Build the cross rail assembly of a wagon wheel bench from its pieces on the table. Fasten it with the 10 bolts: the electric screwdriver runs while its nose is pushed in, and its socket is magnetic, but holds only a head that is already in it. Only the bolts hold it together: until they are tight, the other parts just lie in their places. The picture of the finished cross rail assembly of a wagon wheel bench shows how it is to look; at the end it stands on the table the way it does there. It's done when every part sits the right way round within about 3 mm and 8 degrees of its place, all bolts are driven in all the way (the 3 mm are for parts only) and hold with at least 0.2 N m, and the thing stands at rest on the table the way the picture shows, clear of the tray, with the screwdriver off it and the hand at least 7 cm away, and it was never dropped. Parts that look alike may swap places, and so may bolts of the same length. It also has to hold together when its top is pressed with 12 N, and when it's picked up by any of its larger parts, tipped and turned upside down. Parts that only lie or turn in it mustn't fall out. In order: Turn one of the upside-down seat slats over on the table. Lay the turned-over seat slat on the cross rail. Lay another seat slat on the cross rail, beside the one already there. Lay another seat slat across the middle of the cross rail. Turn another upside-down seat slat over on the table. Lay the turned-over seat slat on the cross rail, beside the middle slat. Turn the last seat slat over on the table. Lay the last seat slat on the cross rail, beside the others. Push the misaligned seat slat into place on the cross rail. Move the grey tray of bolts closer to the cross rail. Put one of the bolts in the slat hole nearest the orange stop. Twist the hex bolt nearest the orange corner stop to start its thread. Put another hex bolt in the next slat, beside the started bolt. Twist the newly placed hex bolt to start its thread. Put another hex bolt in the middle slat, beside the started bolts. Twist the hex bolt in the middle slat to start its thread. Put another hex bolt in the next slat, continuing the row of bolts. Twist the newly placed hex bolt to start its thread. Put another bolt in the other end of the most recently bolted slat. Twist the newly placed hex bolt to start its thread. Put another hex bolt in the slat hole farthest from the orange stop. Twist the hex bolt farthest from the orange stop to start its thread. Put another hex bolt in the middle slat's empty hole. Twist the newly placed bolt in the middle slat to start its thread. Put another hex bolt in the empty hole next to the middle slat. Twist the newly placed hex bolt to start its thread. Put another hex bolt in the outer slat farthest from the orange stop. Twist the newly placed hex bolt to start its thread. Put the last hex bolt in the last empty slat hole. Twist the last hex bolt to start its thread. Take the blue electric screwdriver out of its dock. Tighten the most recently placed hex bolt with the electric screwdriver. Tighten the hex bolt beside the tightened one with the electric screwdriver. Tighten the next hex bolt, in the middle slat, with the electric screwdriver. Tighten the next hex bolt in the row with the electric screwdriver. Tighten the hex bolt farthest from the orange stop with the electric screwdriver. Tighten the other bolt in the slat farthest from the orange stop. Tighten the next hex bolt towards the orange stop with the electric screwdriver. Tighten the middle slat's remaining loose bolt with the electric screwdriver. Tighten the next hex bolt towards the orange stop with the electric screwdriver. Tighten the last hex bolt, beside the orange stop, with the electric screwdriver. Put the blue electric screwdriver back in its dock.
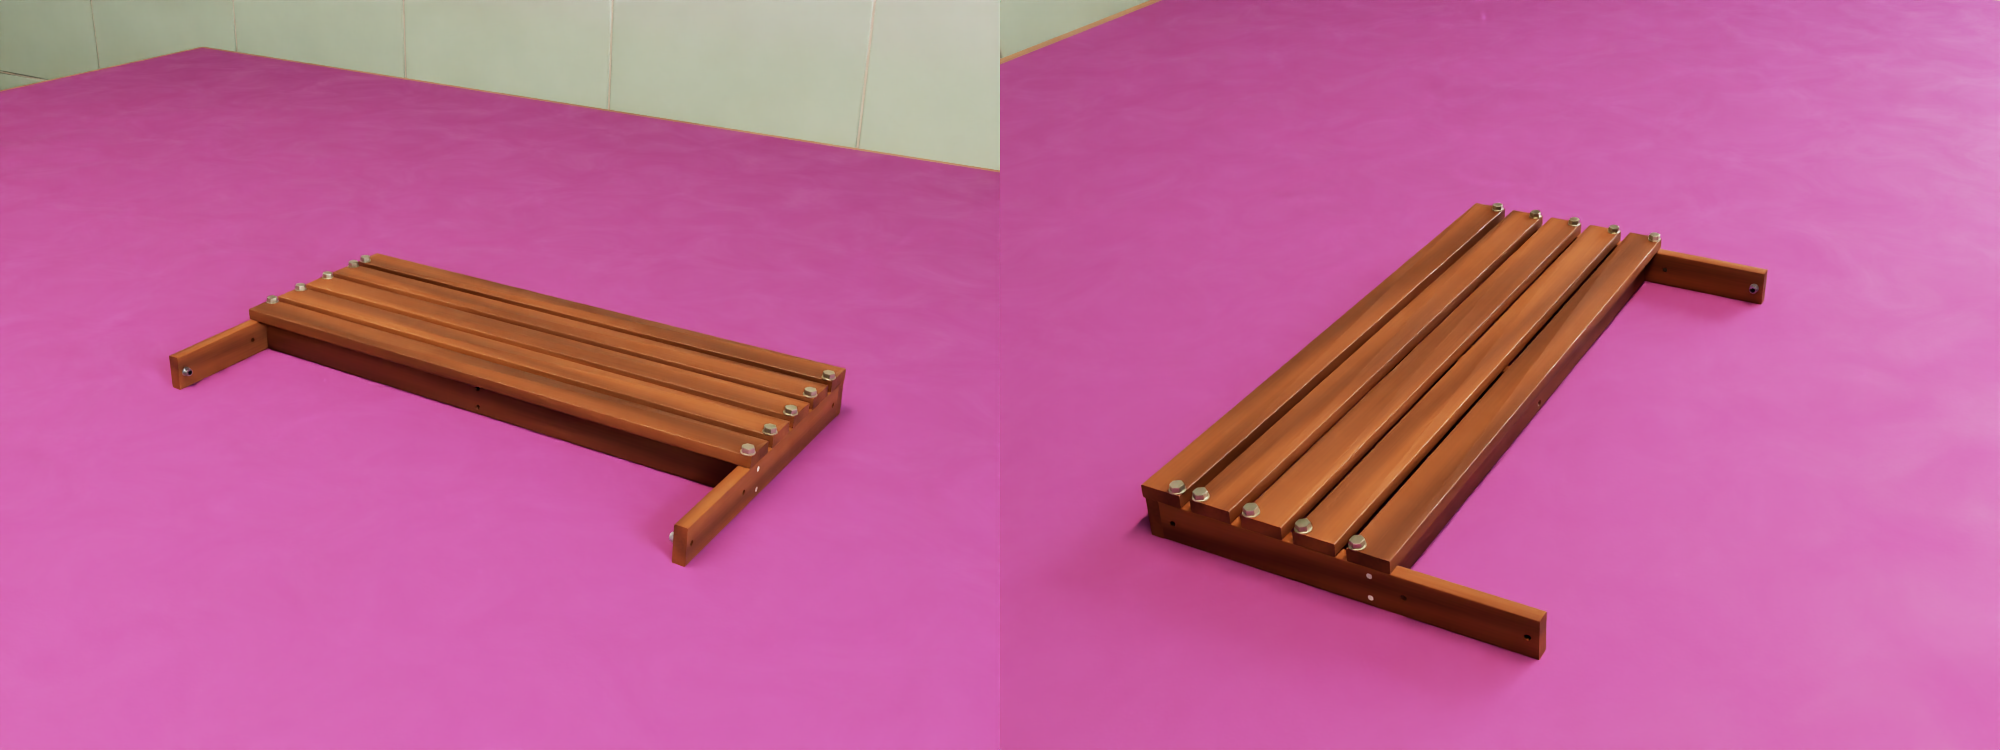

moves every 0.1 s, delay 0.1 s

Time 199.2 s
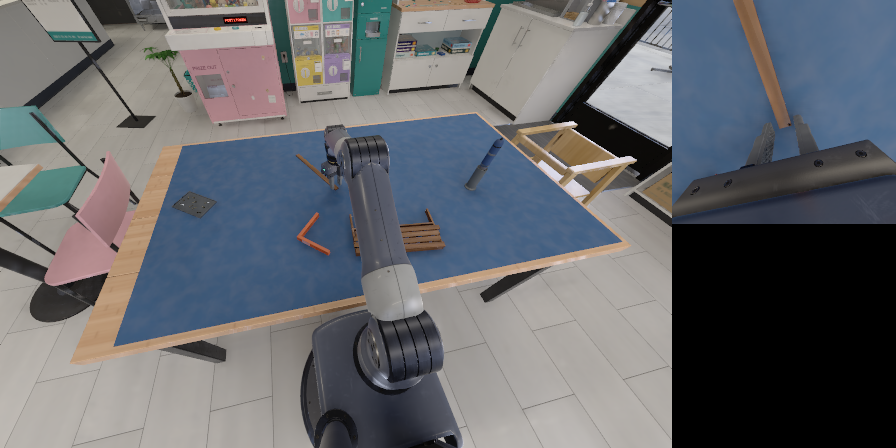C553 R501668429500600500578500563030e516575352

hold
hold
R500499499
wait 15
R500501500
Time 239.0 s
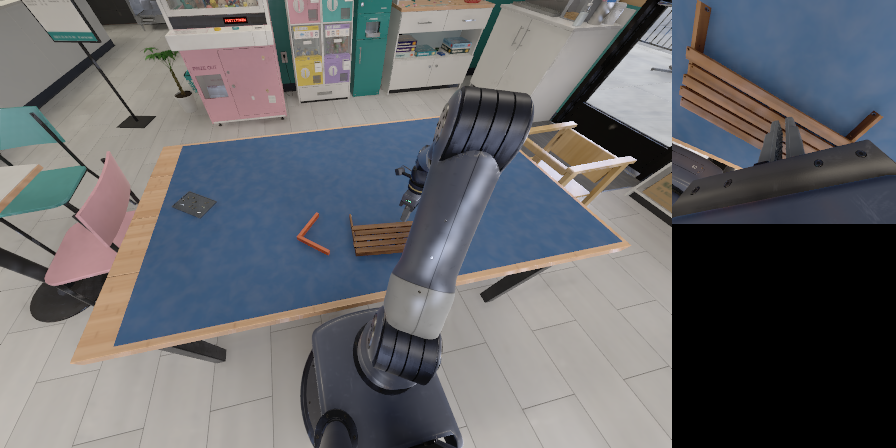C553 R563654375488599491574515566004e550539321

R521498500501543497500
R522498499501544497500
R522498499501544497500
R523499499500544497500
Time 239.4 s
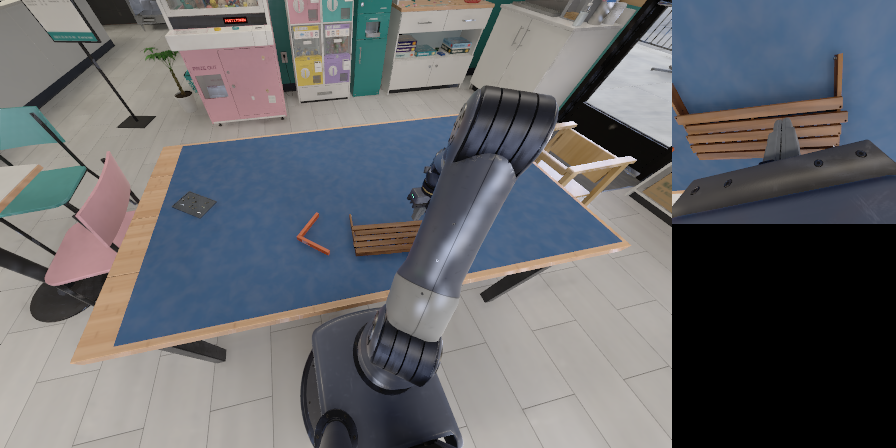C553 R573654375490599500599510507000e553538318

R523499499499545498500
R523498499499544498500
R523498499498544497500
R523498498498545498500
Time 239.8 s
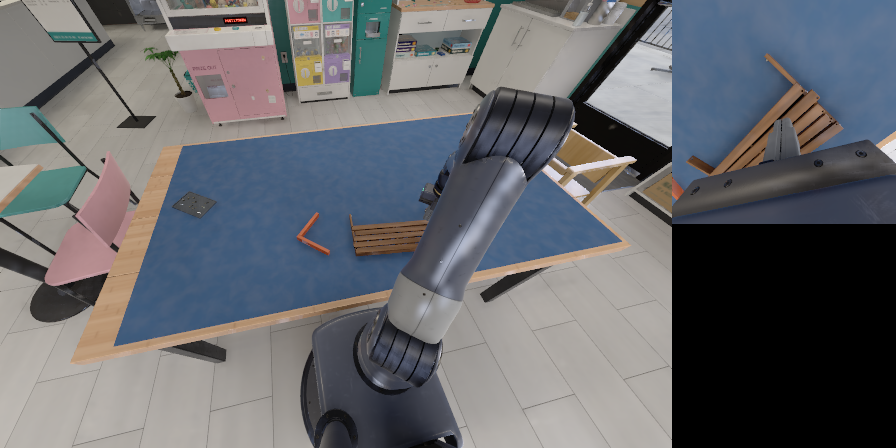C553 R583653375495600503582506443000e556539317

R522499498498546498500
R523500497497545499500
R522505497498538499500
R522515497499526499500
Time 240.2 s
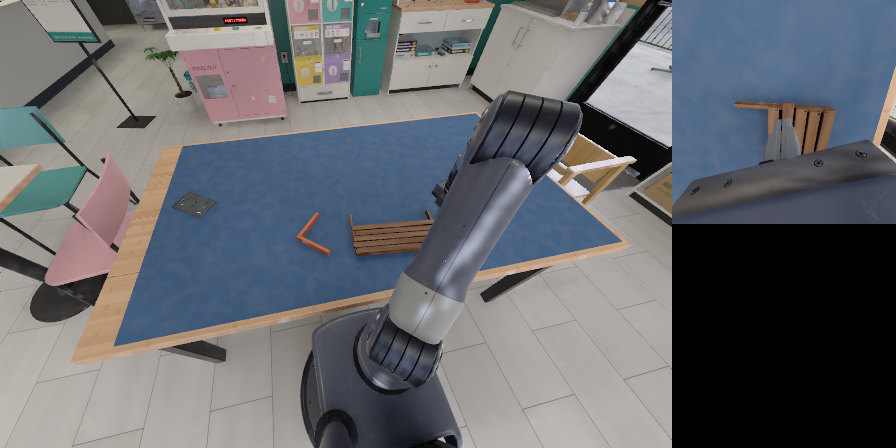C553 R593654374499600501528501404000e560541318

R516521498499514500500
R508520499
R502513500
hold
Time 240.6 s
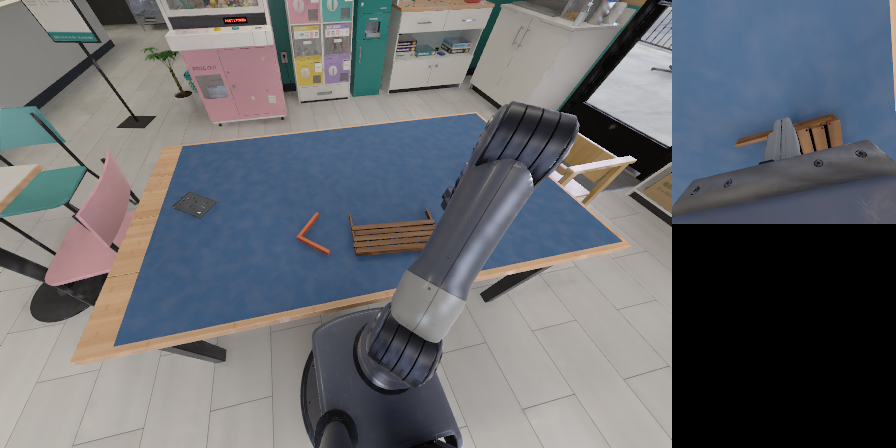C554 R597665370500600499509499400000e563549319

hold
hold
hold
hold
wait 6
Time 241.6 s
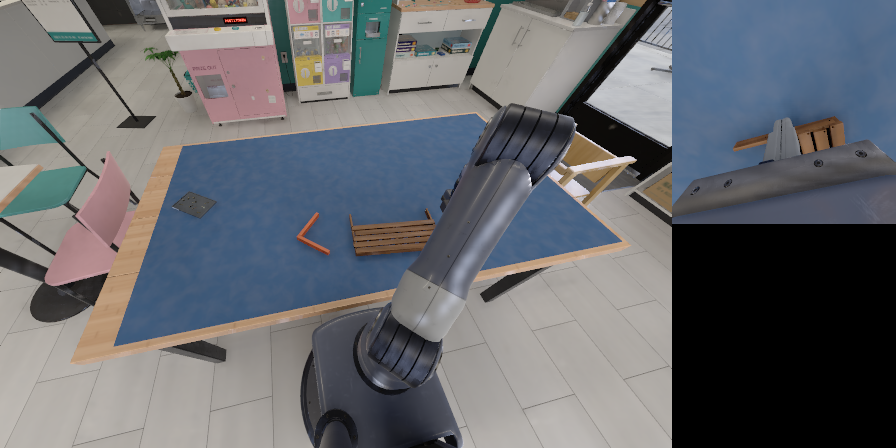C553 R599662374500600500509500400000e565546322

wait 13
R499503499
R498507499
R496506500
R494503500
R494500499
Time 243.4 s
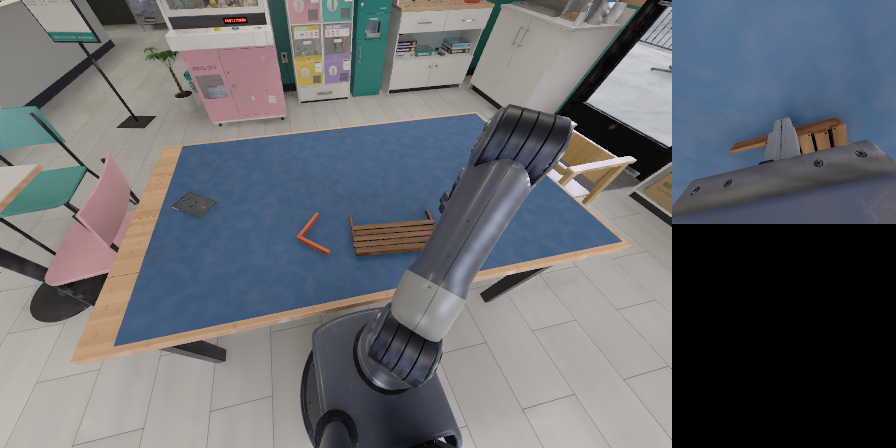C553 R597665374500600500510500400000e565547323

R494499498
R496497499
R499494499
R501489500
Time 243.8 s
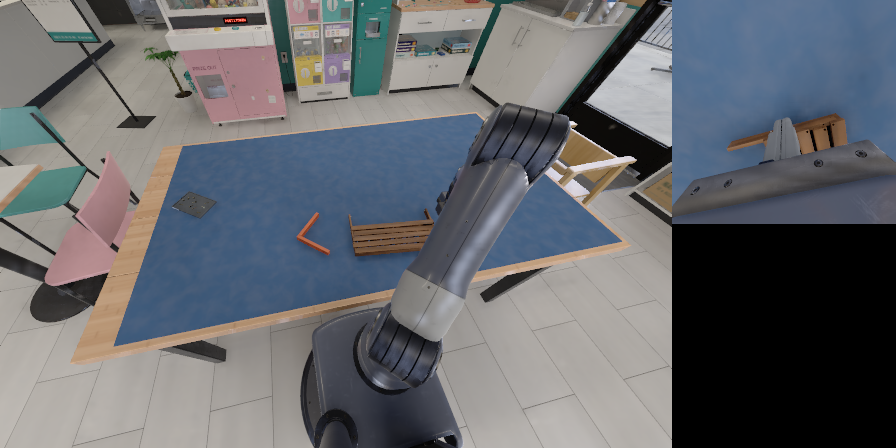C553 R595664373500600500509500400000e564545322

R501484499
R500487499
hold
hold
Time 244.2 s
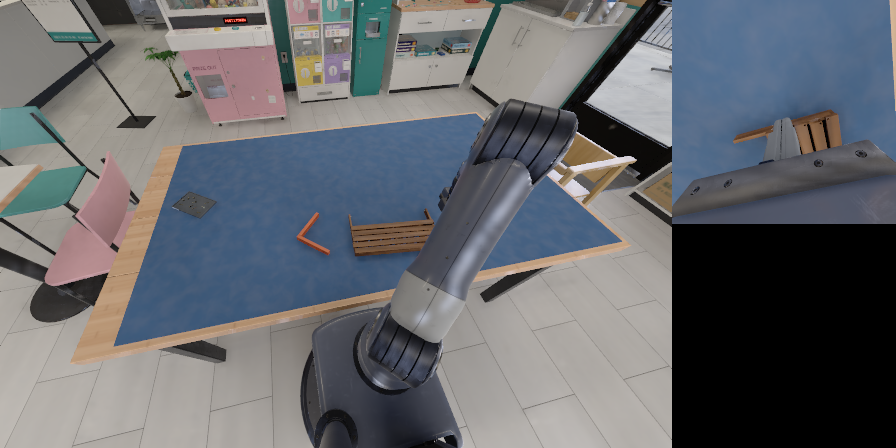C553 R596659373500600500509500400000e562543320

hold
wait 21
R500501500
R501506501
R502510501
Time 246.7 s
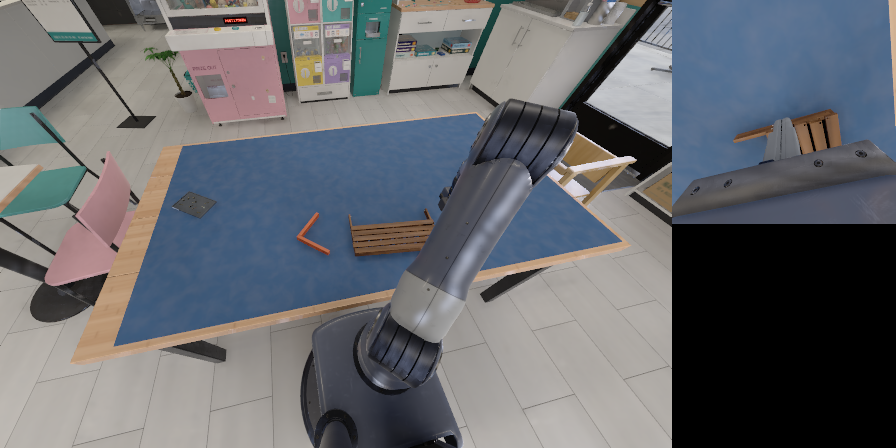C553 R596660374500600500509500400000e563544321

R501507500
hold
R500500499
hold
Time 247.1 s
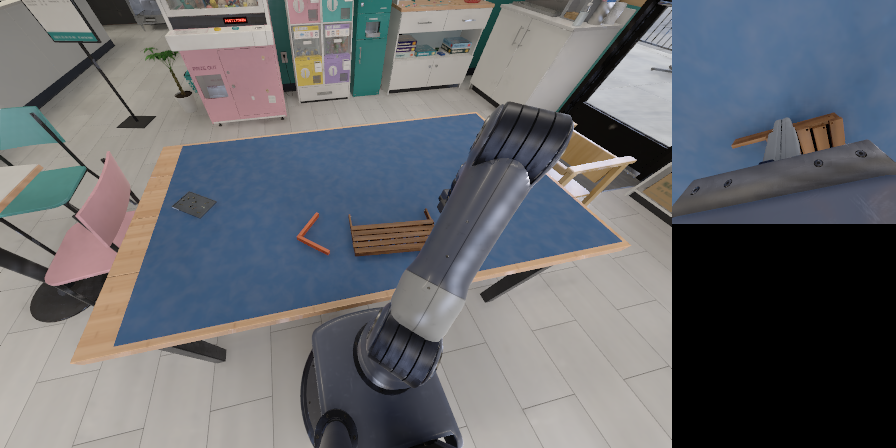C553 R596662374500600500509500400000e564545322

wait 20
R500501500
R500505499
R499506499
R496503499
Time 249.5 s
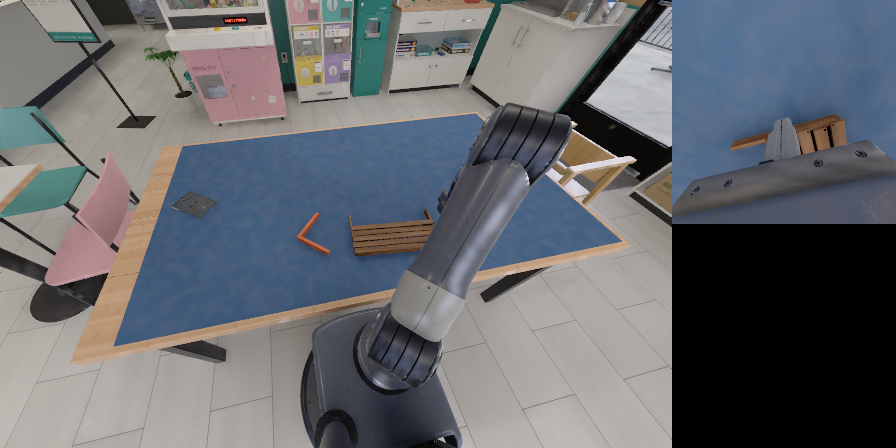C553 R596664374500600500509500400000e564546323

R495501499
R495500498
R496497499
R500493500
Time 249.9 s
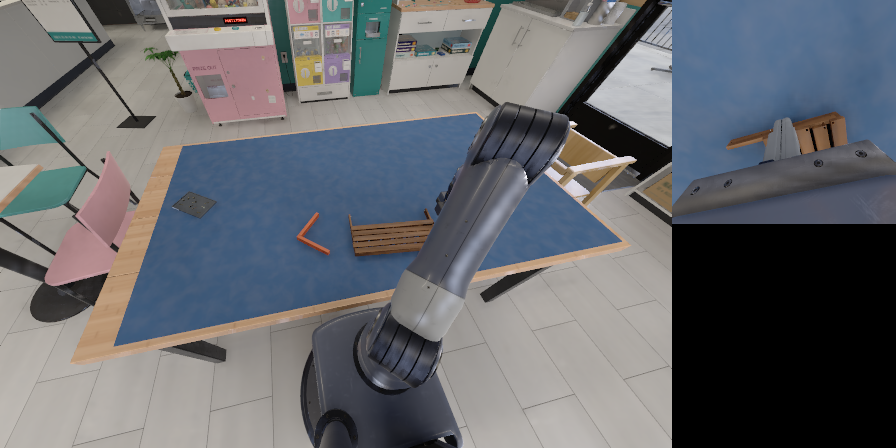C553 R594664373500600500509500400000e563545323

R502489500
R502487499
R500489500
R500494500
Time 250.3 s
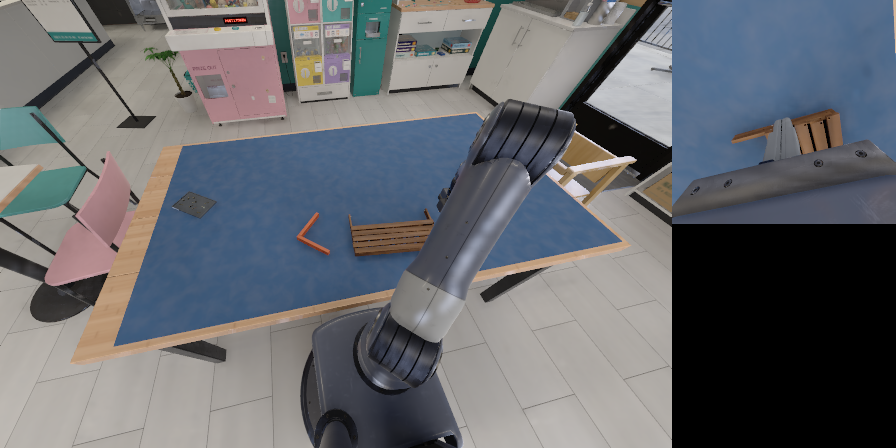C553 R595659373500600500509500400000e562544321

hold
hold
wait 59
R500496499
R500491499
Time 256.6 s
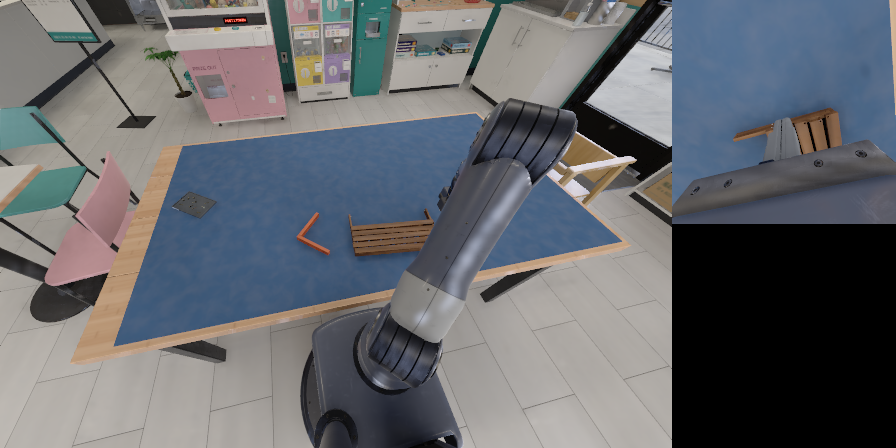C553 R595659373500600499509499400000e562543320

R500488500
R500489500
R500492500
R500496500
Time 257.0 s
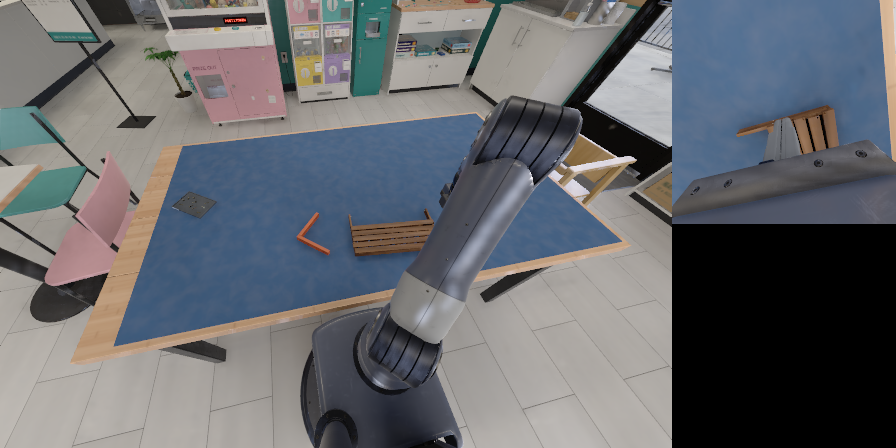C553 R595655373500600500509500400000e561541318

hold
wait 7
B500501500
B500510500
R499499499 B500525500
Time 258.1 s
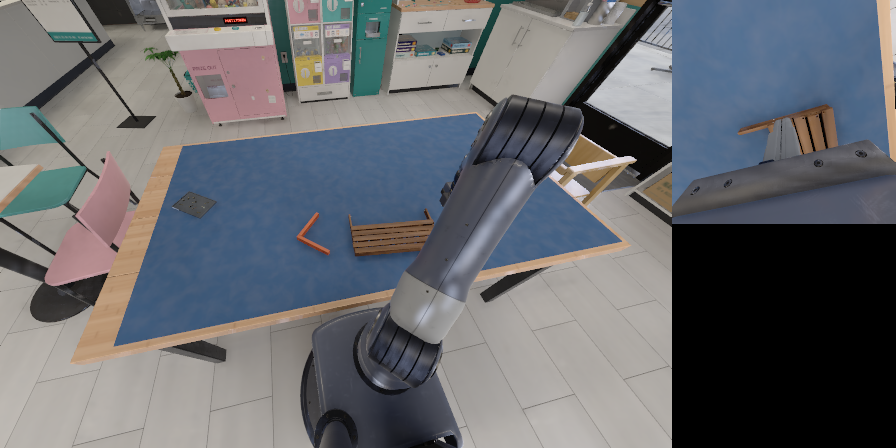C553 R595654374500600499509500400000e559541318

B500539500
B500549500
B500552500
B500551500
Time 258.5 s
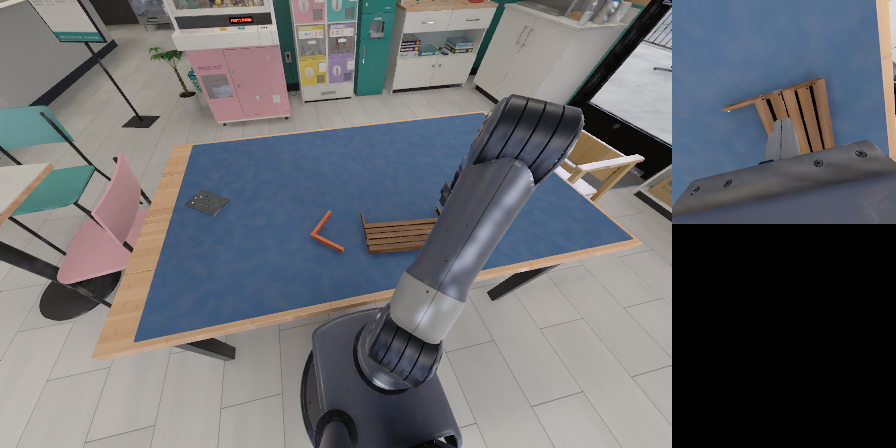C553 R589656369500600500510500400000e552543314

B500545500
B500531500
B500516500
hold
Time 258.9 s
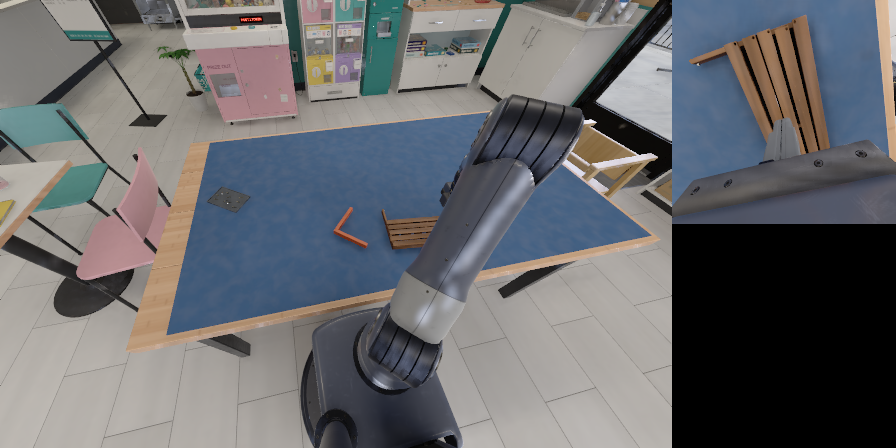C553 R593654373500600500510500400000e559541318

hold
hold
hold
hold
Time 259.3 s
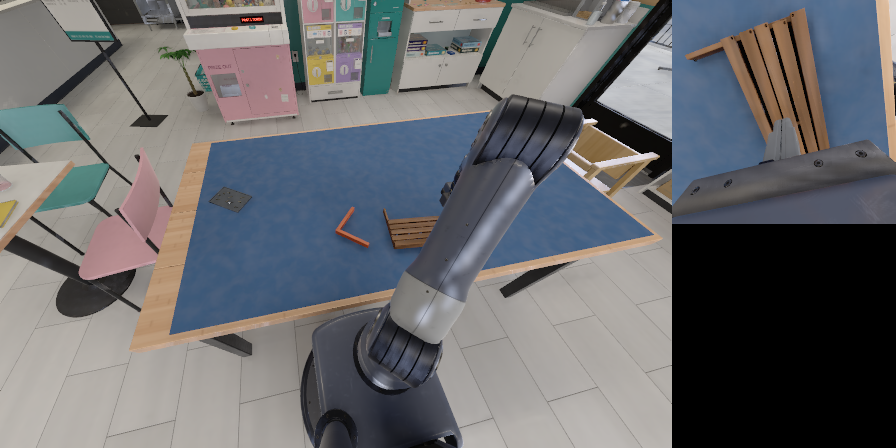C553 R593658370500600500510500400000e559546315

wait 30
R499499500500500500540
R492500501500500500540
R481500503500500500540
R468500505500500500540
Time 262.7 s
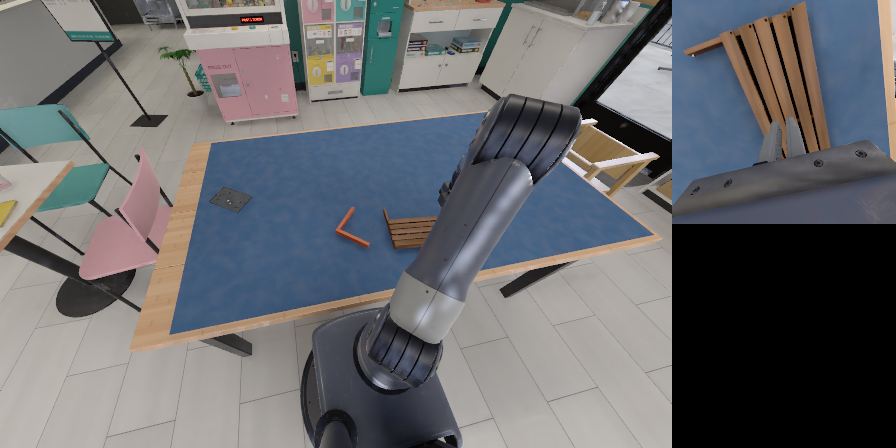C553 R589658371500600499510499400018e557545315

R457500507500501501540
R452500508501502503540
R448500508501503504540
R447500508501503505540
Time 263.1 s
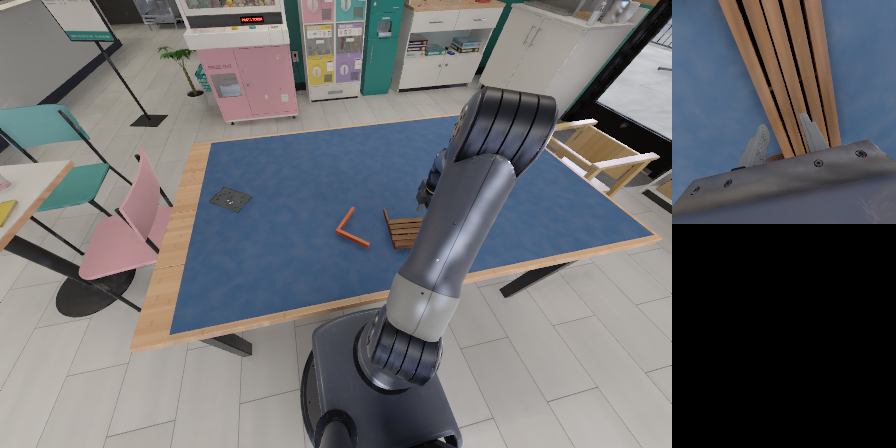C553 R569659374497600500507500400054e548543316

R446499510501504506540
R448499510501504506540
R447500510501504506538
R448500509501504506500
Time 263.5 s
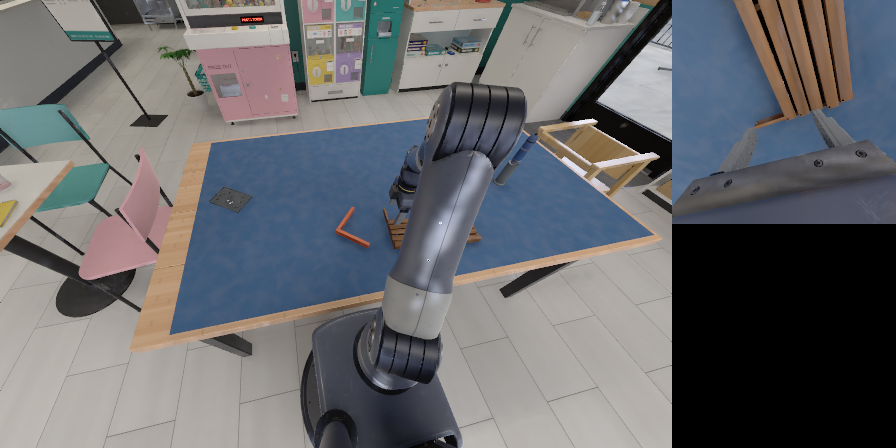C553 R545659379489599502501502400090e540542317

R448501510501504506500
R448501510501504506500
R448501509501504506500
R448501509501504506500
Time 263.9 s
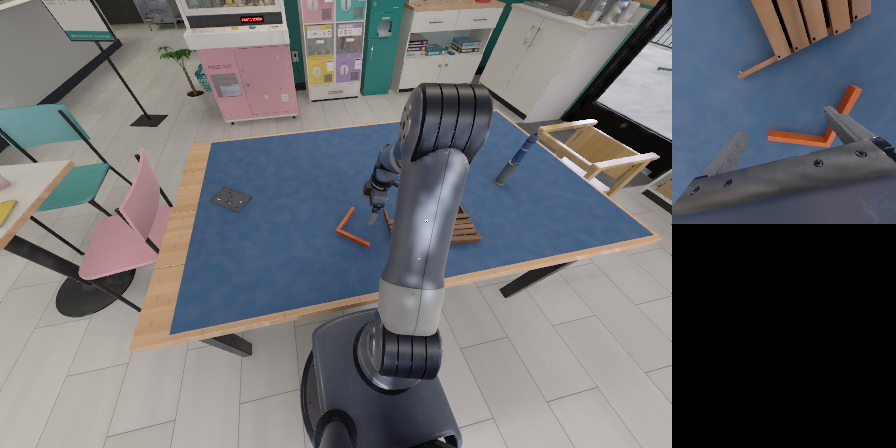C553 R522659383481598504495503400110e531543320

R449500509501504506500
R449499510501504506500
R448499510501504506500
R450500509501504506500
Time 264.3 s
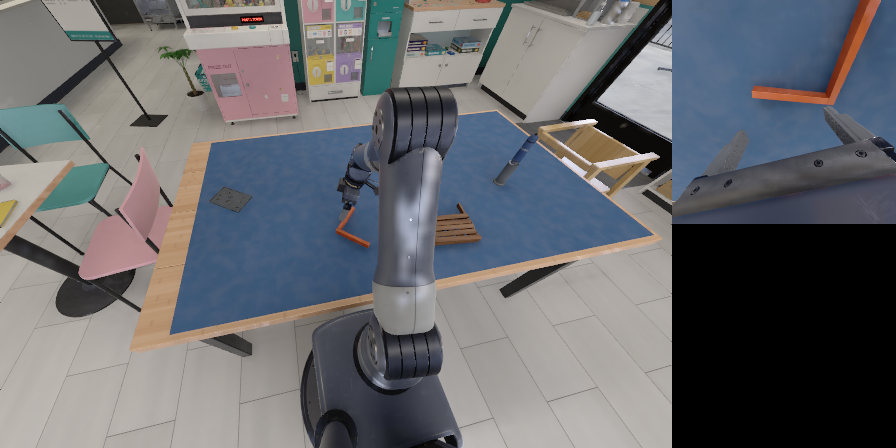C553 R499660388474596506488503401110e523545322

R449500510501504506500
R448499510501504506500
R450499509502504506500
R449499510502504506500
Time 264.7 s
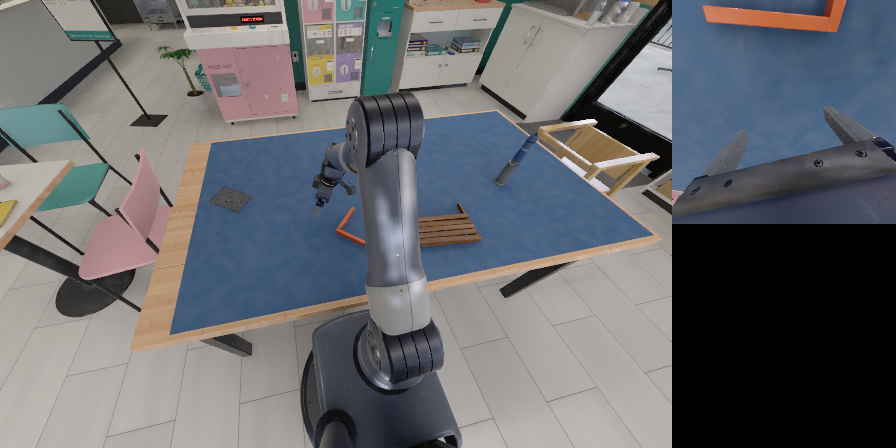C553 R476660392467594510481503402110e513549325

R448499510501504506500
R447499510501504506500
R448499510501504506500
R450499510501504506500
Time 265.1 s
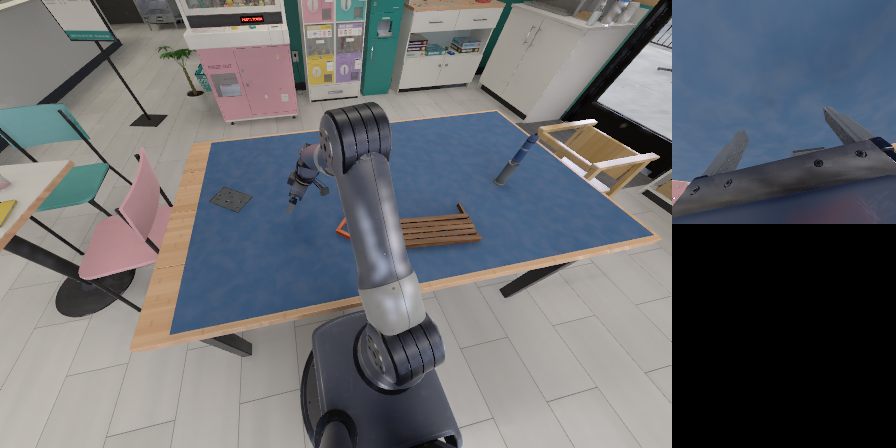C553 R453660397460591513475503403110e503555328

R449499510501504506500
R449499509502504505500
R449499509502504506500
R450499509501504506500
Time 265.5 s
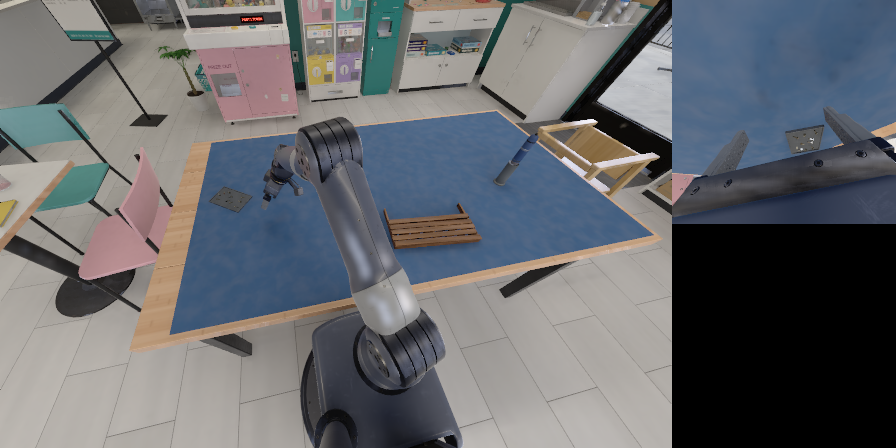C553 R430660401454587517469502405110e493562330

R450499510501504506500
R448499510501504506500
R449499510501504505500
R449499510501503504500
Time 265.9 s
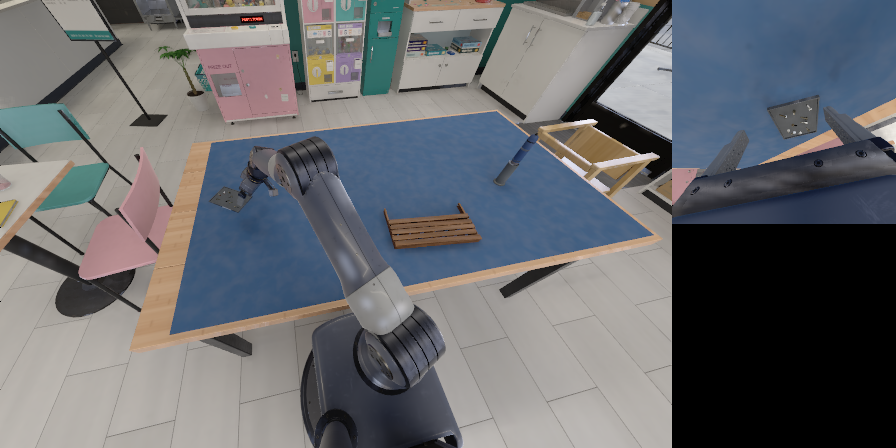C553 R407660406449583521463500407110e483574332

R449500510501502504500
R460508507501502503500
R473519505
R486522503
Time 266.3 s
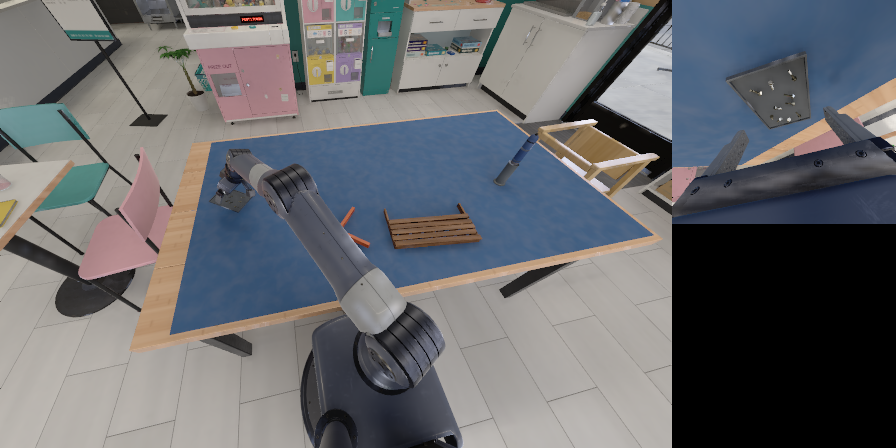C553 R389665409447581523460500408110e473592334

R496519501
R501510501
hold
hold
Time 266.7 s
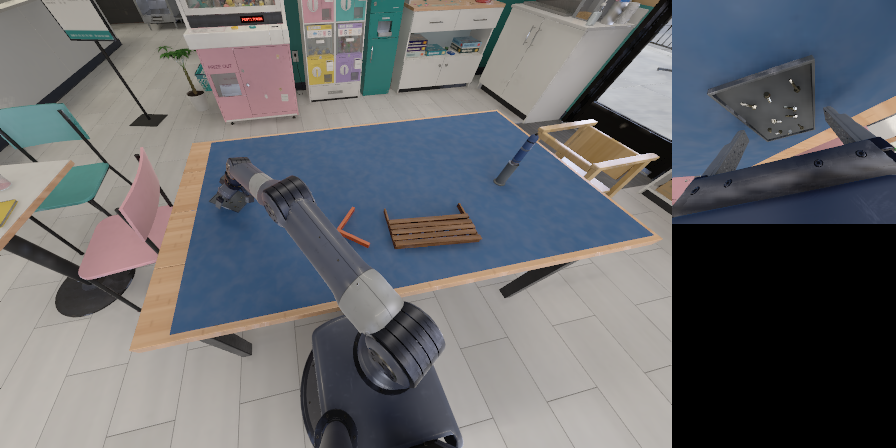C553 R388671410446581523460500408110e472597335

R501498499
hold
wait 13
R501501500
R501503501
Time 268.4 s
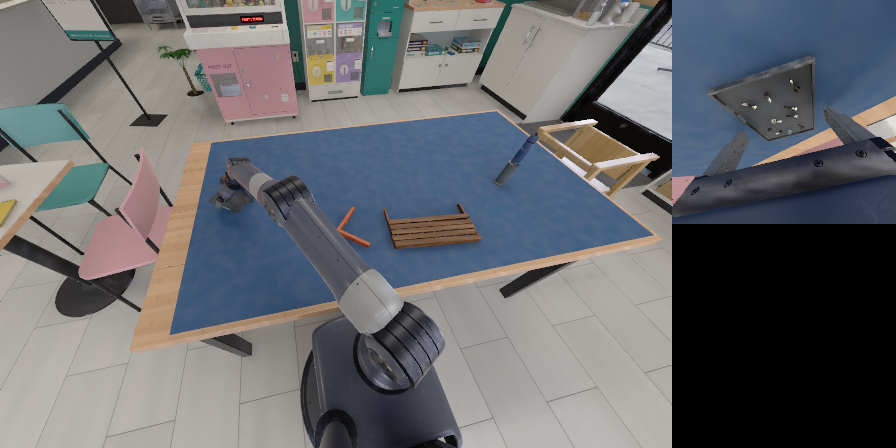C553 R388671410446581523460500408110e472597335

R501504501
R500503500
hold
hold
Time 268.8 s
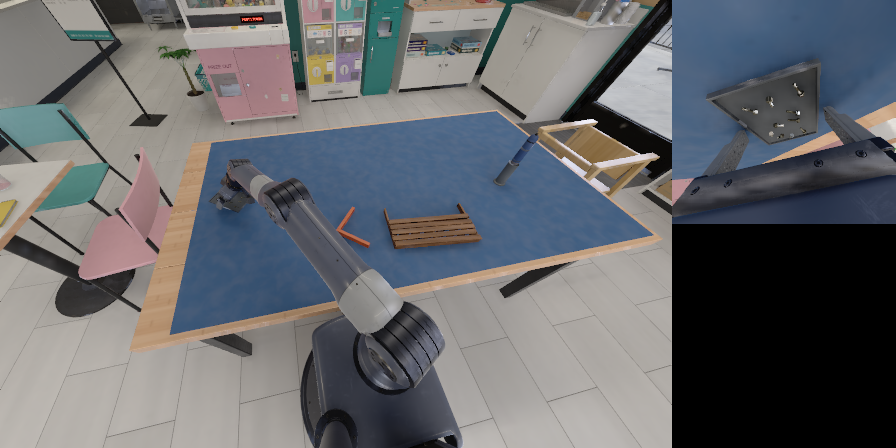C553 R388673410446581523460500408110e472598335

R501499499
R501499499500500500460
R501499499500500500460
R501499499500500500460
R501499499500500500460
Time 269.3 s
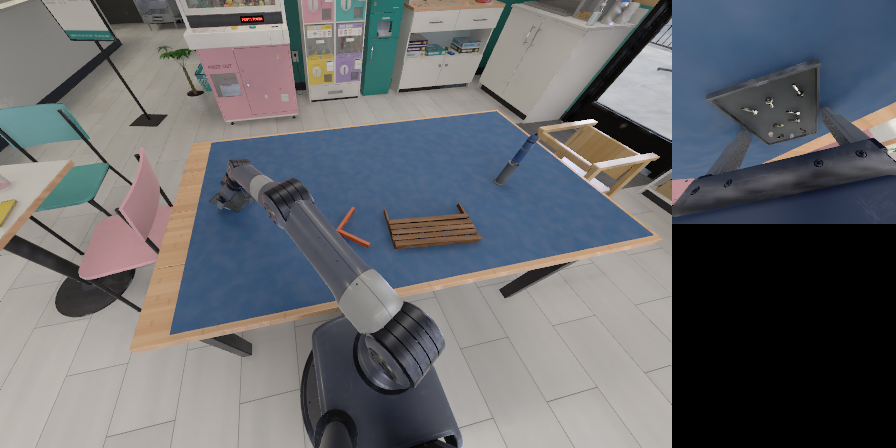C553 R388673410446581523460500408096e472598335

R501499499500500500490
R501499499500500500490
R501499499500500500490
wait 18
R502497499
R504488497
R509479494
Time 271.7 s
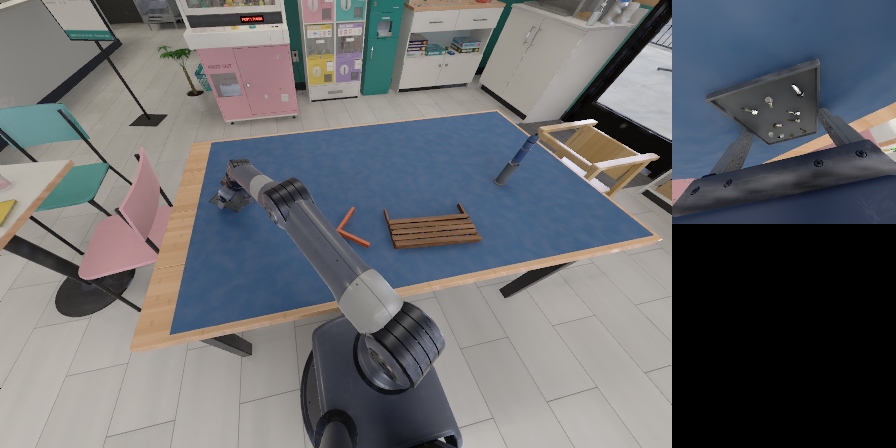C554 R388672409447582523460500408096e472597335

R519471488
R531470480
R539479474
R542488471
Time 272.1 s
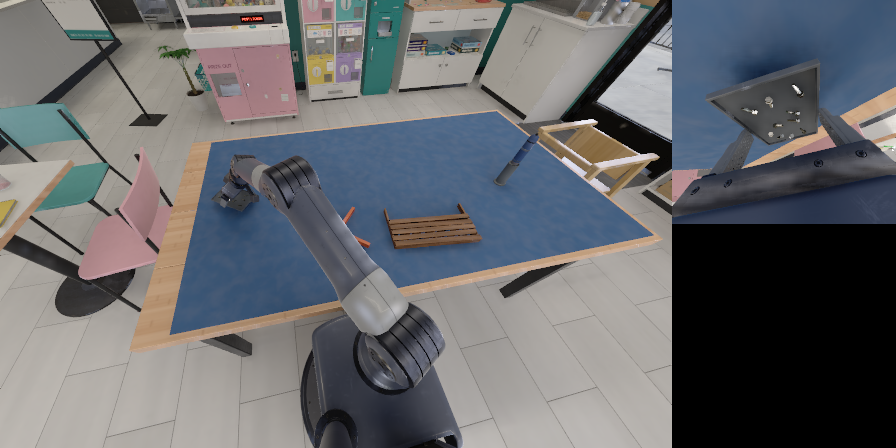C554 R400663401446581523460500408096e479575329

R541494471
R540495471
R541497471
R542498472
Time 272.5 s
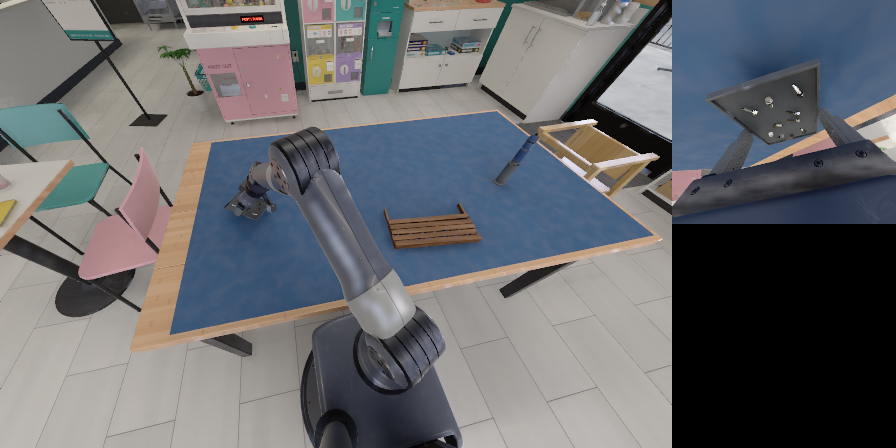C554 R417662389446581523460500408096e488559323

R542498472
R542497471
R542497472
R542498471
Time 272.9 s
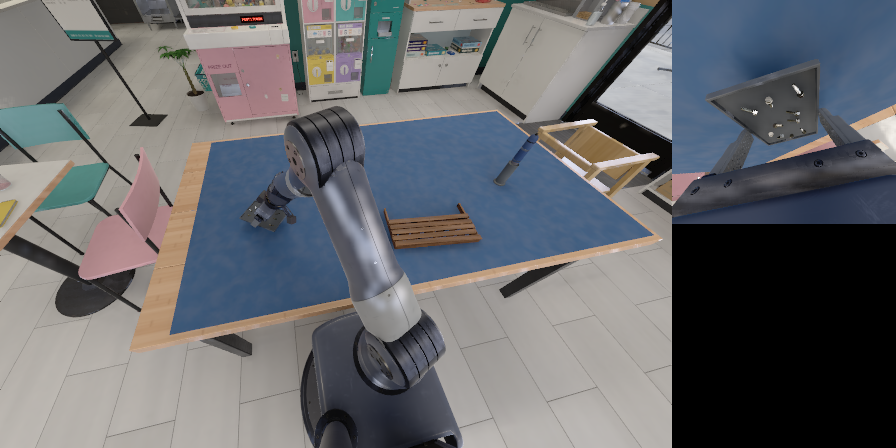C553 R435662376446581523460500408096e497549317

R542498472
R541498472
R541498471
R542499471500500500500
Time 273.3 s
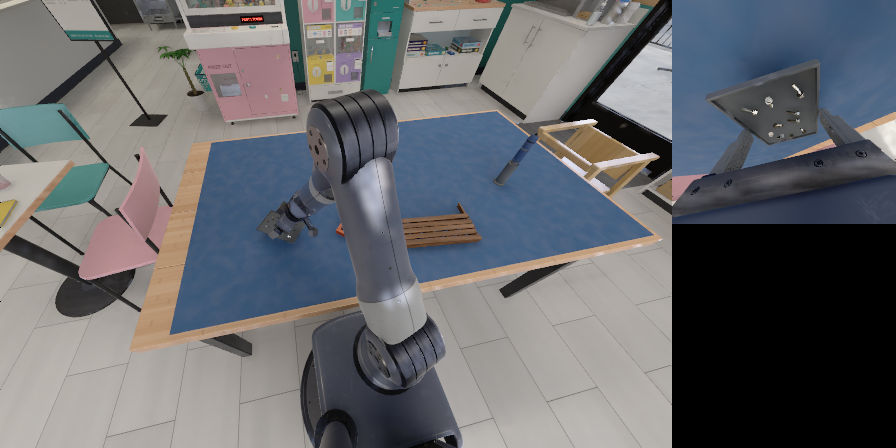C553 R453662364446581523460500408096e506542312

R541499472
R542499472
R541498472
R542498471
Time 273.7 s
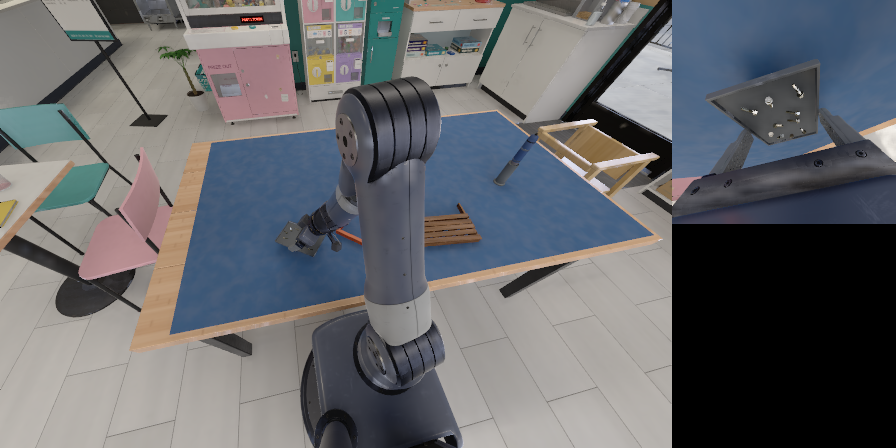C553 R471662352446581523460500408096e515537307

R541498471
R540499471
R540500471
R538502473
